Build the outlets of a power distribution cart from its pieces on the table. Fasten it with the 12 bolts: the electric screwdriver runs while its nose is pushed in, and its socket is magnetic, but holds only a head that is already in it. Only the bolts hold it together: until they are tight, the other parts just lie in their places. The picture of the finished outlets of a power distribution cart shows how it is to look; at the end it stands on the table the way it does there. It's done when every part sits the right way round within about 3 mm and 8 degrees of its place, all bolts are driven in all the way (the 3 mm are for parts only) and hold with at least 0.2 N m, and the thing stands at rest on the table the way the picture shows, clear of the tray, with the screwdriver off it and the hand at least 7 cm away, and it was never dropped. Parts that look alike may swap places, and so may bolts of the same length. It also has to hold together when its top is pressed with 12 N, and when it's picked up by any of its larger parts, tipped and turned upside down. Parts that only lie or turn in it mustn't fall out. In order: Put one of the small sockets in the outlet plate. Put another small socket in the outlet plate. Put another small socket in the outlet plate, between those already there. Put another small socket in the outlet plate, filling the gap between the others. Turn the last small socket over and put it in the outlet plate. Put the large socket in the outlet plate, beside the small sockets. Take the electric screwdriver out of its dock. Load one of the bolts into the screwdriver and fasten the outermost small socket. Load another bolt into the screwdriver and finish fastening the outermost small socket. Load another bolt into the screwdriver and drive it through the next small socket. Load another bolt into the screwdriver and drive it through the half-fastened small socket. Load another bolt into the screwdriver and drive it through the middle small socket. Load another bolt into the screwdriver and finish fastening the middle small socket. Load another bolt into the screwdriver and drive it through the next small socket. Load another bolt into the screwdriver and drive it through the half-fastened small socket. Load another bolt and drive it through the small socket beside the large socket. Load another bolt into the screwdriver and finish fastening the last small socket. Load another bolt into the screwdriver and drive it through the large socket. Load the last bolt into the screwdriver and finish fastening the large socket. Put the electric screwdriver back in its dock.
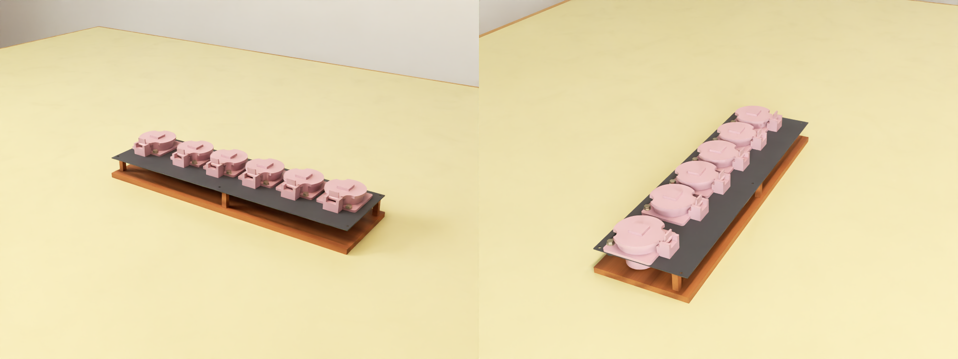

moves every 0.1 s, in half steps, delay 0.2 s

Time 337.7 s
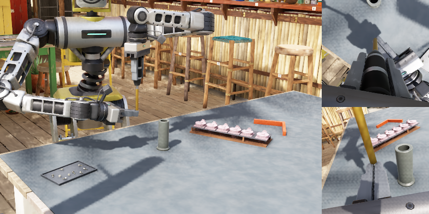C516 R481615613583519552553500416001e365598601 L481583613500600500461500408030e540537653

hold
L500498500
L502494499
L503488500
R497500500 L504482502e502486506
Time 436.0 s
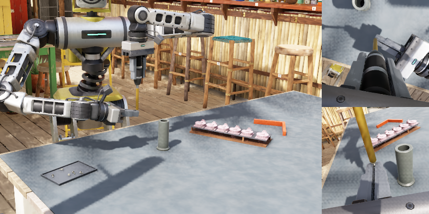C516 R481615613583519553554500416001e366600603 L481583613500600500436500423030e540538653

L500502500500488500500
hold
hold
L500504500
hold
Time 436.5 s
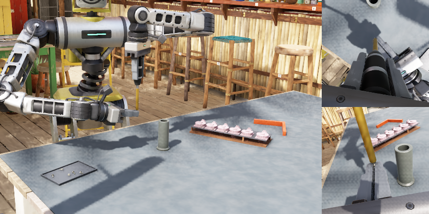C516 R481615613583519553554500416002e366600603 L481583613500600500461500408030e540538653

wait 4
L500502500
L500500500
L500496500
L502492499
L503486500
L504480499e501484504
L506480498
L503486498
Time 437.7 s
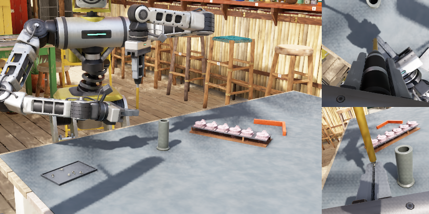C516 R481614613583519553554500416002e366600603 L481581613500600500461500408030e540537653

R500504500 L502494499
hold
hold
hold
L500498500
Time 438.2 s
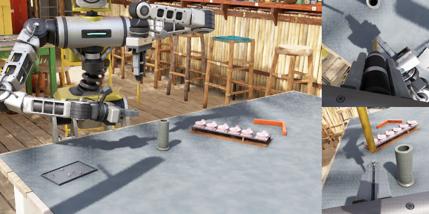C516 R481615613583519553554500416002e366600603 L482578613500600500461500408030e540535654

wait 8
L498500501
L498504501
L496510501
L493514500
L494512502
L498508501
L500506500500502500500
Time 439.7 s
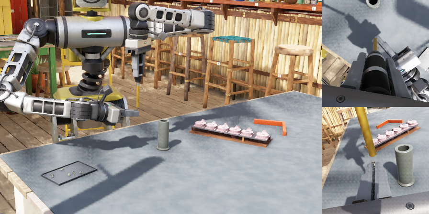C516 R481615613583519553554500416002e366600603 L481581613500600500461500408030e540536654

L500506500500508500500
L500504500500532500500
L500502500500562500500
R500498500 L499500498500584500500
L499500498500594500500
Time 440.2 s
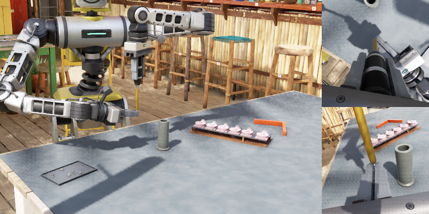C516 R481615613583519553554500416002e366599603 L481583613500600500451500413030e540537653

L498500501500598500500e499508498
L498500501500596500500
L498498501500586500500
L500498500500568500500
L500500500500514500500
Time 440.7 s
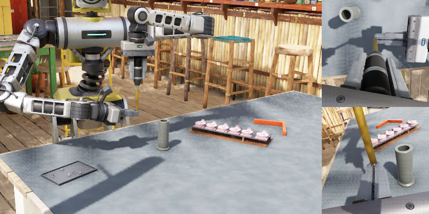C516 R481615613583519553554500416002e366600603 L481583613500600500402500479030e540541652

L500500500500452500500
L501500502500418500500e501486504
L501498502500406500500
L501498502500404500500
L500500500500404500500
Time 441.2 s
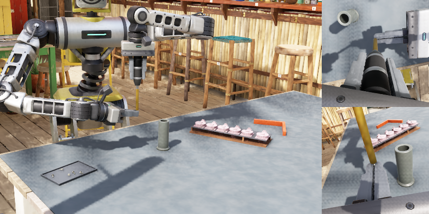C516 R481615613583519553554500416001e366600603 L481583613500600500403500474030e540540652

L500500500500412500500
L500500500500426500500
L500500500500454500500
L500500500500482500500
hold
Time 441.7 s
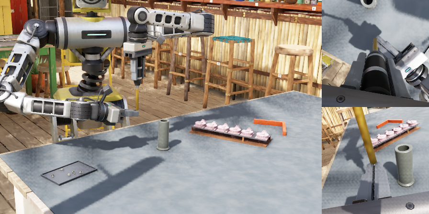C516 R481615613583519553554500416002e366600603 L481583613500600500454500411030e540538653

hold
hold
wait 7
R498500501500500500514
R498500501500500500510
hold
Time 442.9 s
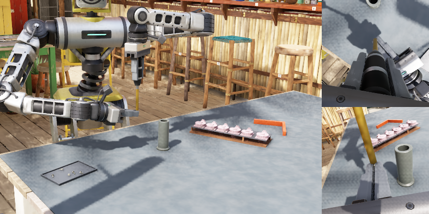C516 R481615613583519553554500416007e366600603 L481583613500600500461500408030e540538653

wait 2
L502496499
R500500500 L502490499
L503482500e502486506
R494498495 L515482507
R485498489500500503500 L532486514
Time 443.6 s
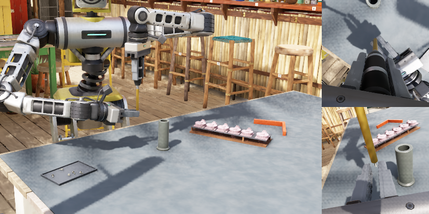C516 R481615613583519553554500416012e366600603 L481583613500600500461500408030e540538653

R472502478501502512503 L554494521
R460508465501502522500 L574504528
R449516453500506534495 L588512533
R445522446500510544500 L594516536
R439528442500512552500 L596516535e536516589
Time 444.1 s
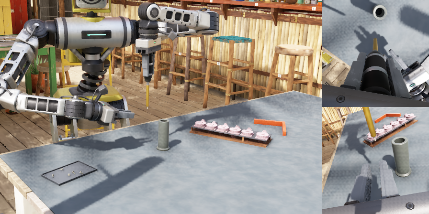C516 R475616609581526552553505415015e361596601 L492581617500600500461500408030e547538663

R438530441498514556500 L596516535
R438530441497518554500e488434476 L594516536
R438526441497520554500 L593520537
R438526436494522553500 L594520536
R438526436491524553500 L595520533
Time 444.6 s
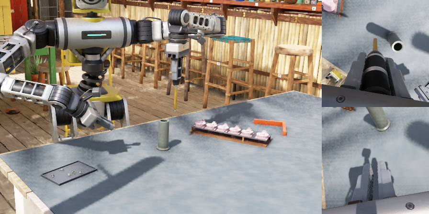C516 R459623593567561542534525409009e354579594 L518585626500600500461500408030e556543687

R436526435490526551500 L596518532
R435524436488528548500 L595516533
R435524436485530548500 L595516533
R435522436484532546500 L593518534
R437522439483530542500 L592518536
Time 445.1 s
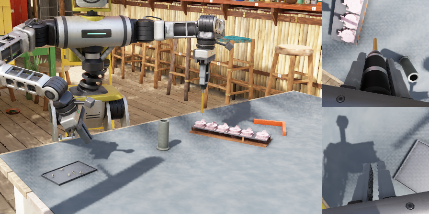C516 R441630576538590524498526404009e354568590 L544591636500600500461500408030e558548705

R442526443481528538500 L589518535
R452528453483522532500 L581524531
R466530470488516521500 L566532524
R480524482494510512500 L546536516
R491516494 L523534508
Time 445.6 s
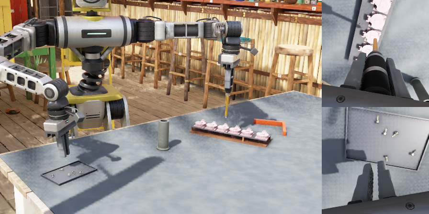C516 R425636561505600503466505406009e358564588 L569597645500600500461500408030e556550715

R497508500 L510526503
L502516499
R500502500 L499508498
hold
hold
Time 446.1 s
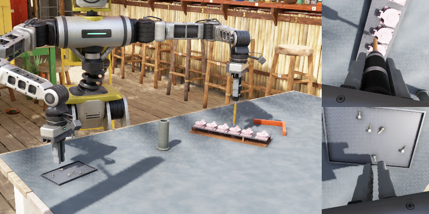C516 R422640559500600501462501408009e359565588 L576605647500600500461500408030e556551716

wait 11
R502502499 L500500500
R503508498 L500504500
R508516494498502501500 L500508500
R513522494498504501500 L500510500
R511522495500504500500 L500508500
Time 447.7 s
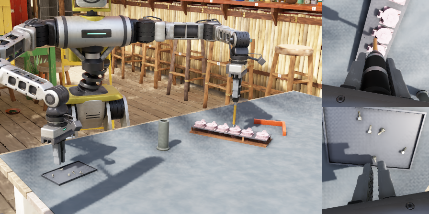C516 R422641558500600501462501408009e360566587 L575606647500600500461500408030e556551716

R506520498 L500506500
R503514500 L500504500
R503508500 L500504500
R502504499
R499502498500500500491
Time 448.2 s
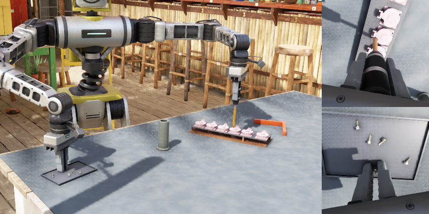C516 R425646557500600500460500408009e363568587 L576608647500600500461500408030e556551716

hold
hold
hold
L498500501
hold
hold
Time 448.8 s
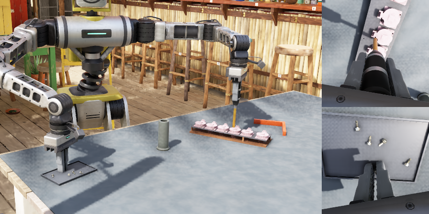C516 R425647557500600500460500408006e363569587 L575609647500600500461500408030e556551716

R500498500 L499498498
R500494500 L499498496
R506488498 L500500497
R515488497 L503500500
R519496496 L503502500
R516506498 L500504500
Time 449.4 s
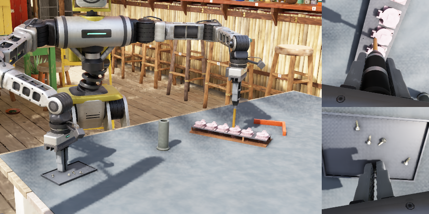C516 R425645557500600500460500408006e364568587 L575609646500600500461500408030e556551716

R510512500 L498504501
R503510498
R502504499
R500500500500500500514
R500500500500500500506
